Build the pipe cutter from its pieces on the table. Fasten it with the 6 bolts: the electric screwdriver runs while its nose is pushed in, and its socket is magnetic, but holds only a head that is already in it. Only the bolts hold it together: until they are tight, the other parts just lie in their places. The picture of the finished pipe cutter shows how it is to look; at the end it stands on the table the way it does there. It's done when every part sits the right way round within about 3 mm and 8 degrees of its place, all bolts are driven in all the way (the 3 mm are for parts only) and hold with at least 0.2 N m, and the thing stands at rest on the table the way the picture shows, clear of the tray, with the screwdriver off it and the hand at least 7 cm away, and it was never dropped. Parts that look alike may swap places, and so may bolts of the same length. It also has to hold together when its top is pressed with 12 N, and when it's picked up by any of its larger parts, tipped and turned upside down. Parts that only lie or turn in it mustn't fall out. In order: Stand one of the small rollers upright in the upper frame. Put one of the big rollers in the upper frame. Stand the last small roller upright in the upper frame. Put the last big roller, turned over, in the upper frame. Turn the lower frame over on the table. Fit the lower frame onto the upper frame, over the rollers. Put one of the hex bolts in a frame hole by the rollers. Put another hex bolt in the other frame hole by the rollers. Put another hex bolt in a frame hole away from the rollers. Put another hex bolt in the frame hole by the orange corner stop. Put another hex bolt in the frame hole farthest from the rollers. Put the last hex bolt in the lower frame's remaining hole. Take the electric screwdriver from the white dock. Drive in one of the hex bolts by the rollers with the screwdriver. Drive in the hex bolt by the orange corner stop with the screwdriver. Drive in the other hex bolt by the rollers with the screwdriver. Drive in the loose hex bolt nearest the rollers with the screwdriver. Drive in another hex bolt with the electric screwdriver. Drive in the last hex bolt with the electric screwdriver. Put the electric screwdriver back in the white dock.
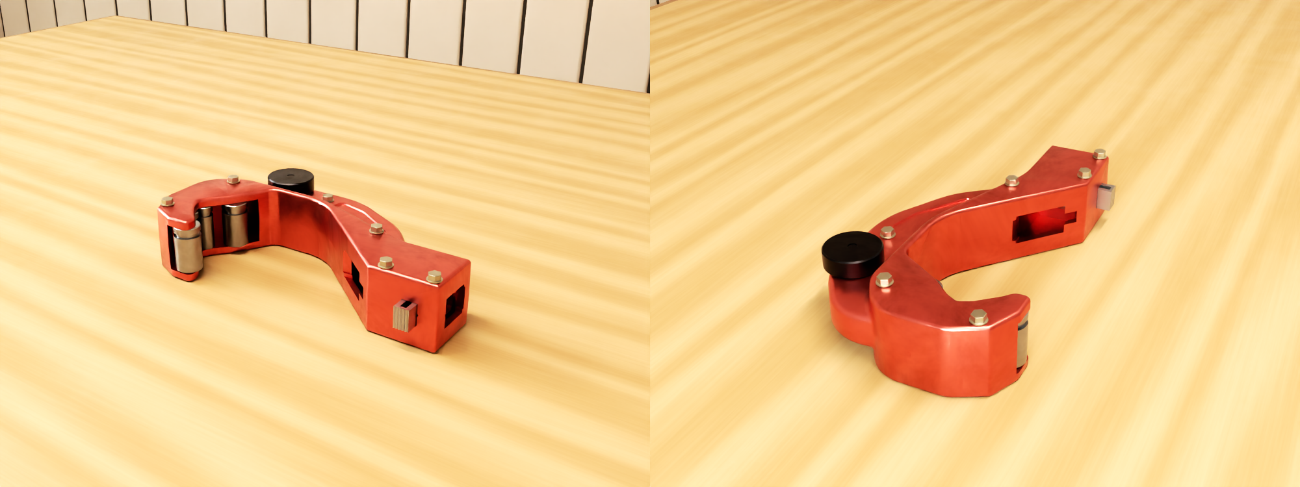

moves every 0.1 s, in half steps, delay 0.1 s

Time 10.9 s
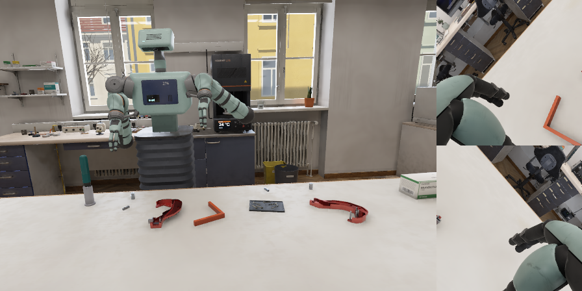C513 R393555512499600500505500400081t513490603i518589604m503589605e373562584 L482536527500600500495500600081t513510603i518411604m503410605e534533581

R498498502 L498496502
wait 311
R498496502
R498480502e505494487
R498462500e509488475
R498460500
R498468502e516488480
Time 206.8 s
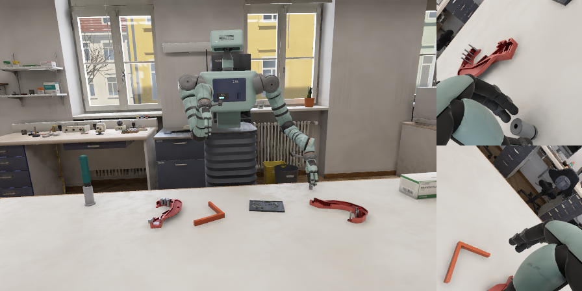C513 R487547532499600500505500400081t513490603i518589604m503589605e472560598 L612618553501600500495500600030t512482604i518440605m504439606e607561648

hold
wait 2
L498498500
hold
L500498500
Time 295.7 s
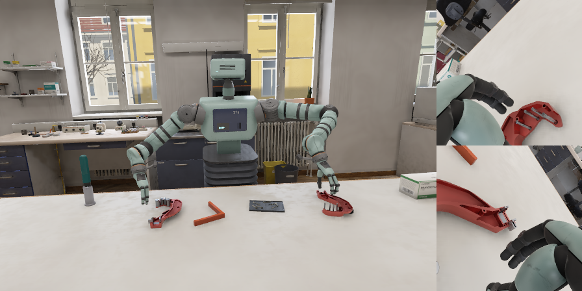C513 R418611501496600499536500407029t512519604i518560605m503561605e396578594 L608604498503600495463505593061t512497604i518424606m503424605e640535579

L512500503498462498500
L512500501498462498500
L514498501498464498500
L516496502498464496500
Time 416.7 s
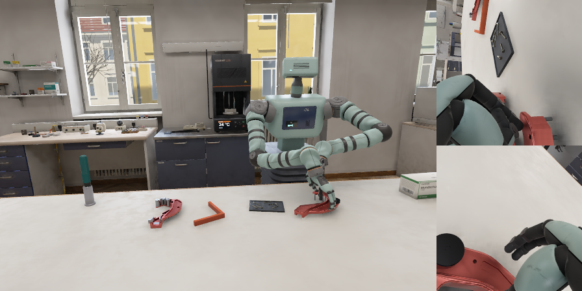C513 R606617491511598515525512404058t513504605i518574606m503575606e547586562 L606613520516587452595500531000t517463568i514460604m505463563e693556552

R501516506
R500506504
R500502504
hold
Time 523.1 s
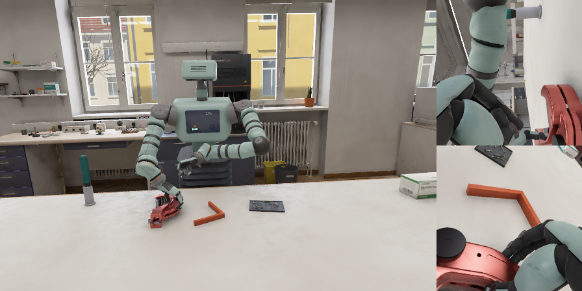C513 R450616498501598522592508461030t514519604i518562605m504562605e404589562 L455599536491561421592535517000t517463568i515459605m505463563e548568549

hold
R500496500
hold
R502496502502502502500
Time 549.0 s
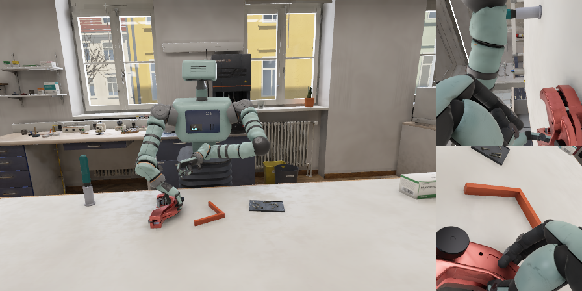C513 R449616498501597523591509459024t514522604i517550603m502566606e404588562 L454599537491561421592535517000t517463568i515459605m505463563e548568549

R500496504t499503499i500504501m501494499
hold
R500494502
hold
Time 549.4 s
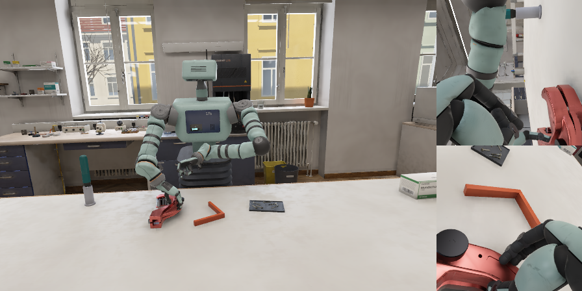C513 R450616498501597523591509459026t513521604i517554604m502565606e404588562 L455599536491561421592535517000t517463568i515459605m505463563e548568549

R500492502
hold
R500492502i500501500
hold
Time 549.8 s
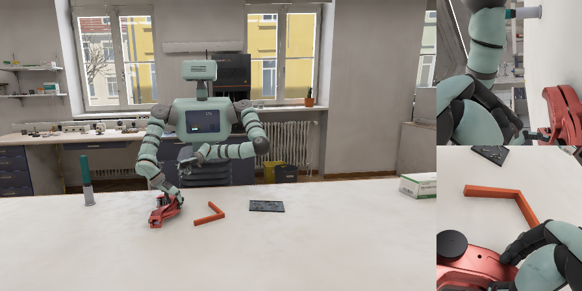C513 R449615498501597524591509459027t512521604i517556605m503565606e404588562 L455599536491561421592535517000t517463568i515459605m505463563e548568549

Rm501495499
hold
hold
Rt501504500m500495499
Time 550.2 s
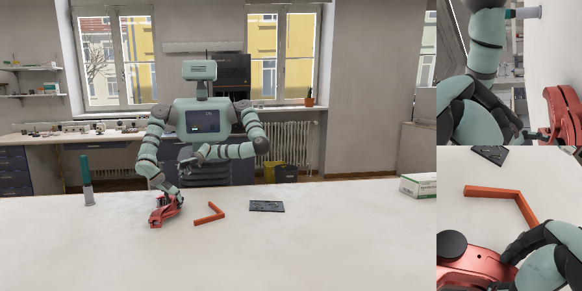C513 R449615498501597523591509459028t512520604i517557605m503565606e404588561 L455599536491561421592535517000t517463568i515459605m505463563e548568549

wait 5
Rt501504499
Ri500501500
hold
hold
hold
R500496502500500500500
hold
hold
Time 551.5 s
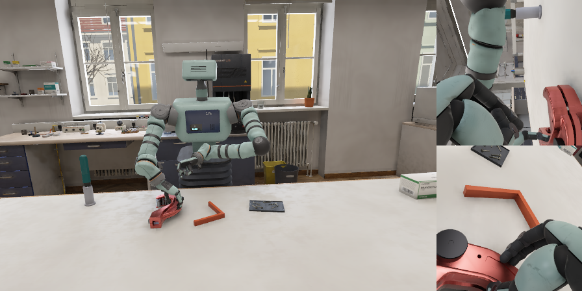C513 R449615498501597524591509459029t513520604i517557604m503565606e404588561 L455599536491561421592535517000t517463568i515459605m505463563e548568549

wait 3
Rt502504499
hold
hold
Rt501503499m500496499
Rt500501500m500499500
Rt500499500m500501500
Rt500499500i500501500
R500498502t500498500i500502500m500503500
Rt500497500i500503500m500503500
Rt500493500i500506500m500505499
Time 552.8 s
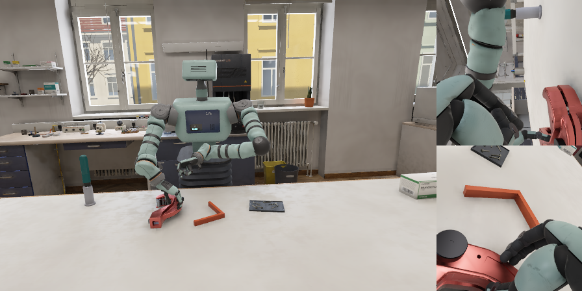C513 R449615498501597524591509459031t513519604i517558604m503566606e404588561 L455599537491561421592535517000t517463568i515459605m505463563e548568549

Rt500488500i500512501m500509499
Rt500489500i500512501m500507499
Ri500509501m500503500
hold
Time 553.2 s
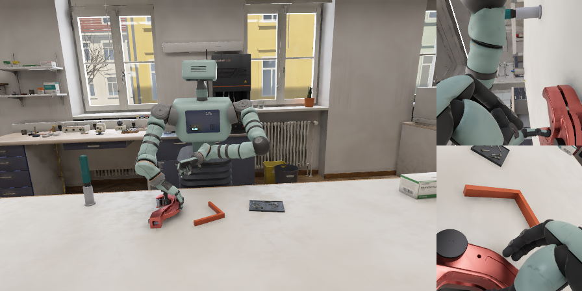C513 R449615498501597524591509459050t513509604i517569605m503574605e404588561 L455599536491561421592535517000t517463568i515459605m505463563e548568549

Ri500502500
Rt500499500m500499500
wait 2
R502496504
R502494504
R502494502
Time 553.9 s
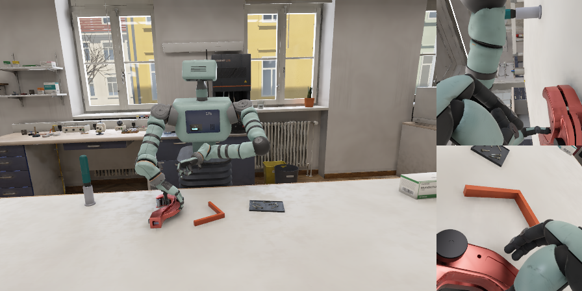C513 R449615498501597524591509459056t513505604i517573606m503574605e404588561 L455599536491561421592535517000t517463568i515459605m505463563e548568549

R502492500
R500486502494500501500
R501478506486500500500
R501468508476500501500
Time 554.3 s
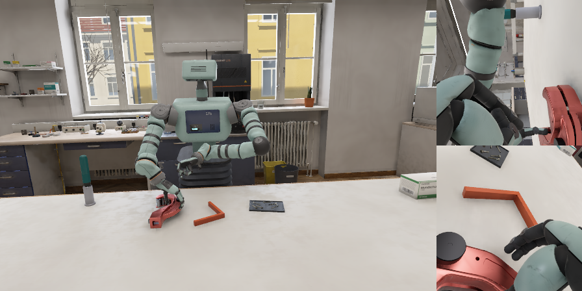C513 R450614498501598522591509459056t513505604i517573606m503574605e403588561 L455599536491561421592535517000t517463568i515459605m505463563e548568549

R501462508470500502500
R499468506476500501500e500514518
R498478504484500500500
R500488502492500501500
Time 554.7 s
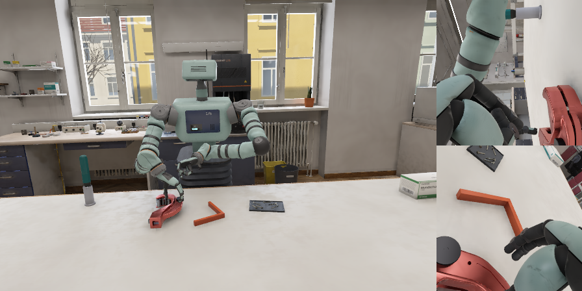C513 R449607498500600503591501458056t513505604i517573606m503574605e401591566 L455599537491561421592535517000t517463568i515459605m505463563e548568549

hold
hold
hold
hold
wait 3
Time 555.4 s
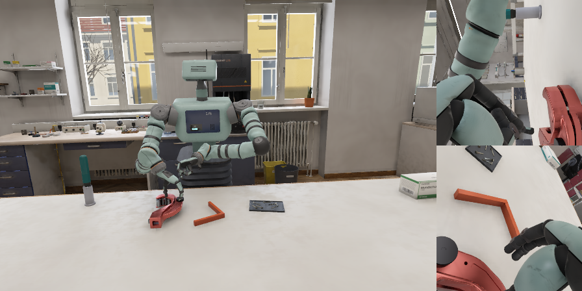C513 R449606498500600500591500457056t513505604i517573606m503574605e401592567 L455599537491561421592535517000t517463568i515459605m505463563e548568549

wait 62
R501498506498492500500
R504498514498482500500
R505500522500474500500
R503500526500468500500
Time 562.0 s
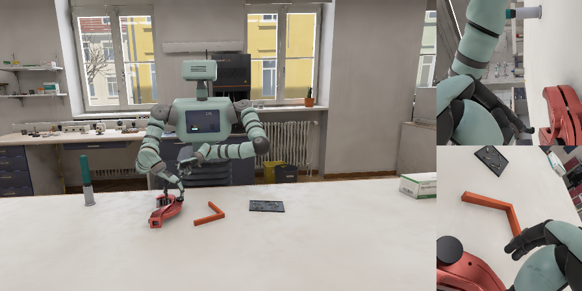C513 R450606500500600499594500466056t513505604i517573606m503574605e401591567 L455599537491561421592535517000t517463568i515459605m505463563e548568549

R503500528500464500500
R503502528500464500500
R503504528500464500500
R506502530502464500500e501496494
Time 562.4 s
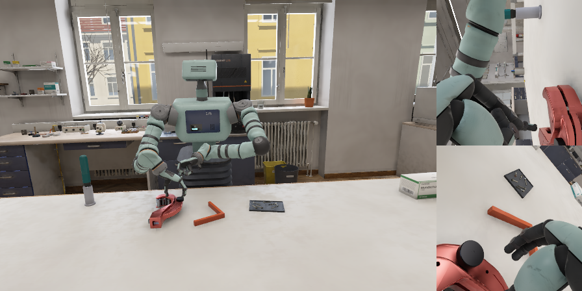C513 R450608506500600499600500492056t513505604i517573606m503574605e399590566 L455599537491561421592535517000t517463568i515459605m505463563e548568549

R505500528502466500500
R507500525500466500500
R505502522500472500500
R504502516500482500500
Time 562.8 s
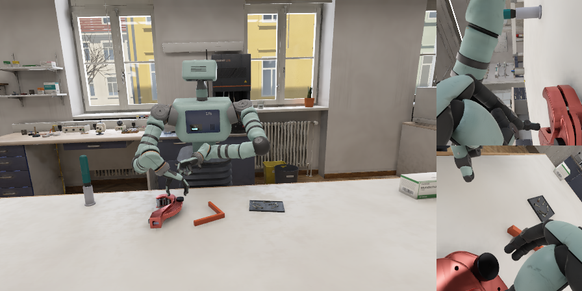C513 R451608511500600499598500518056t513505604i517573606m503574605e398589565 L455599536491561421592535517000t517463568i515459605m505463563e548568549

R503500510500490500500
hold
hold
hold
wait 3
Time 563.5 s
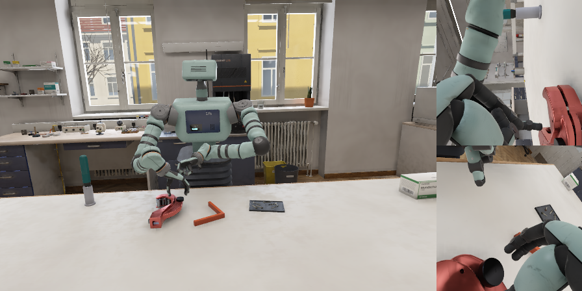C513 R452609513500600499597500524056t513505604i517573606m503574605e398589565 L455599537491561421592535517000t517463568i515459605m505463563e548568549

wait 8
R500498502
R502504502
R502512504
R500516504
R498516504
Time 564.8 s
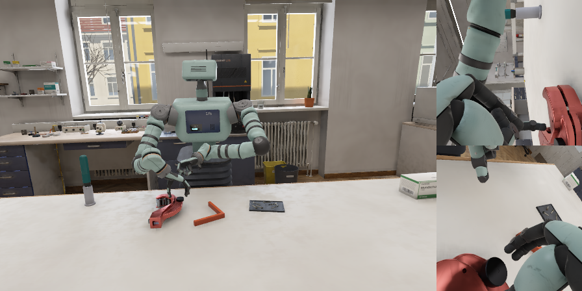C513 R452611513500600499597500524056t513505604i517573606m503574605e398589565 L455599537491561421592535517000t517463568i515459605m505463563e548568549

R498512504
R500508502
R500504502
R500500500
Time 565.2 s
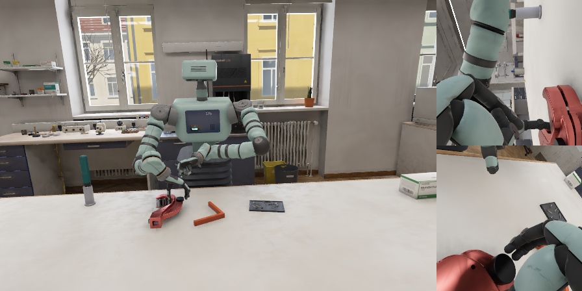C513 R451614513500600499597500524056t513505604i517573606m503574605e399591567 L455599537491561421592535517000t517463568i515459605m505463563e548568549

R500498500
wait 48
R500498502
R498498502
R498498502
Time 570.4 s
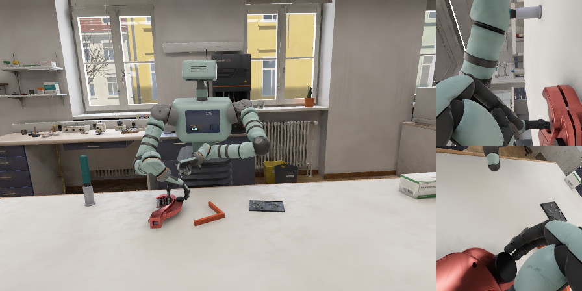C513 R451615513500600499597500524056t513505604i517573606m503574605e399591567 L455599537491561421592535517000t517463568i515459605m505463563e548568549

R498498502
R498498502
R498498502
hold
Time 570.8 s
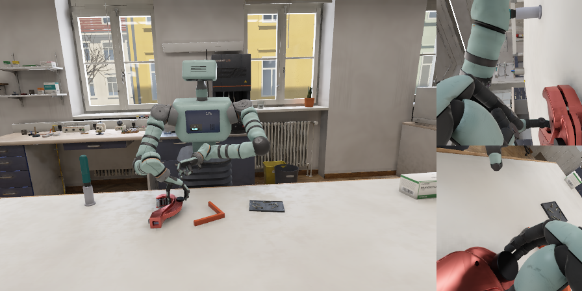C513 R451615513500600499597500524056t513505604i517573606m503574605e399591567 L455599537491561421592535517000t517463568i515459605m505463563e548568549

R498496502
R498496502e506500499
R498496502
hold
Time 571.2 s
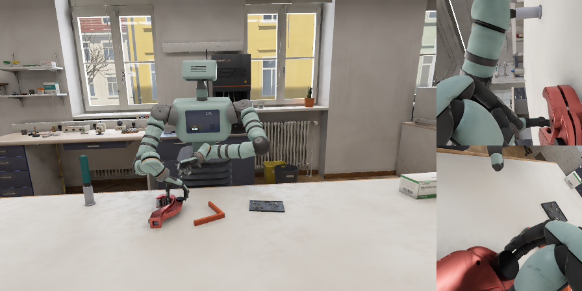C513 R450615513500600499597500524056t513505604i517574606m503574605e399591567 L455599536491561421592535517000t517463568i515459605m505463563e548568549

hold
hold
Ri501500500
hold
hold
Rm501499500
hold
Ri499500500
Rm500498499
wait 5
Rm500498500
hold
Rm500498501
hold
hold
hold
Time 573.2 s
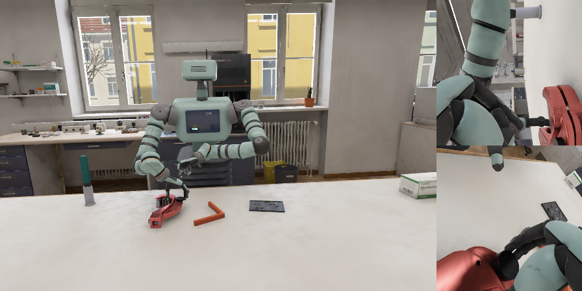C513 R450615513500600499597500524056t513505604i517574606m503574605e399591568 L455599537491561421592535517000t517463568i515459605m505463563e548567549

hold
hold
hold
Rm500499499
hold
hold
hold
hold
hold
hold
Rm499498500
hold
hold
hold
Rm501499500
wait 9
Rm500499501
hold
hold
Rm500498500
hold
hold
Rm500498499
hold
hold
hold
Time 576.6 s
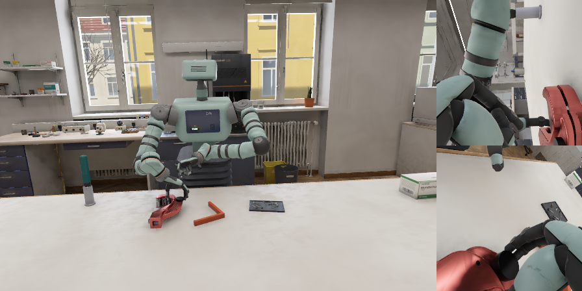C513 R450615513500600499597500524056t513505604i517574606m503573605e399591568 L455599537491561421592535517000t517463568i515459605m505463563e548567549

Rm501499500
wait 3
R498496502
Rm500499500
R498498500
R498498500
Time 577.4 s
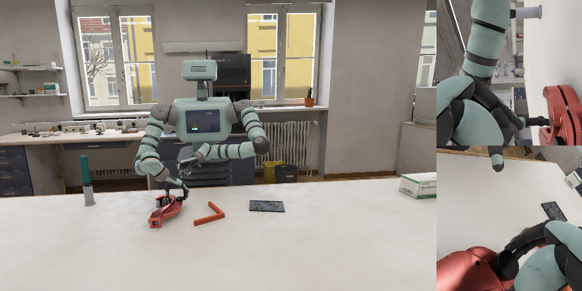C513 R450615513500600499597500524056t513505604i517574606m504574605e399591568 L455599537491561421592535517000t517463568i515459605m505463563e548567549

hold
R498496502m499500500
hold
Ri500499500
hold
R500496500i501498500
hold
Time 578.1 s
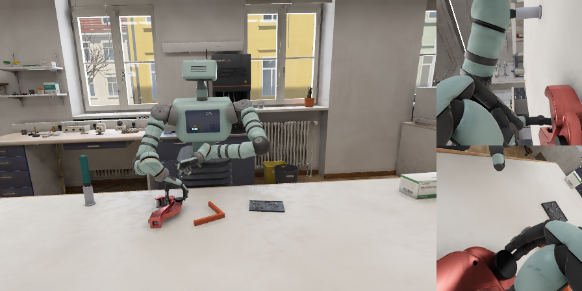C513 R449615513500600499597500524057t513505604i517574606m503574605e398591568 L455599537491561421592535517000t517463568i515459605m505463563e548567549

hold
hold
Ri500498499
hold
Ri499498500
hold
Ri499497500m501500500
hold
hold
hold
Ri500497501
hold
hold
hold
Ri499497500
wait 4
Rm499500500
hold
hold
hold
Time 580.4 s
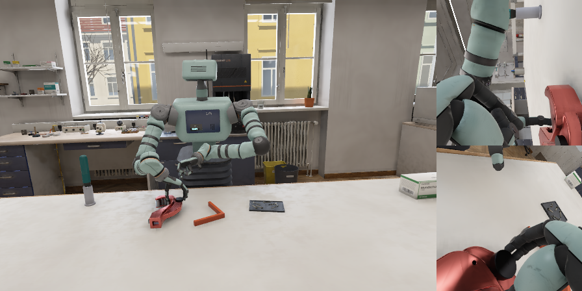C513 R449615513500600499597500524056t513505604i518574605m503574605e398591567 L455599537491561421592536517000t517463568i515459605m505463563e548567549

hold
hold
Ri500496500
hold
hold
hold
hold
hold
hold
Ri500497499
hold
hold
hold
hold
Ri500496501
hold
hold
hold
hold
hold
hold
Ri499497500
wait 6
Ri500496500
hold
R502498504
R505492505
R504480503
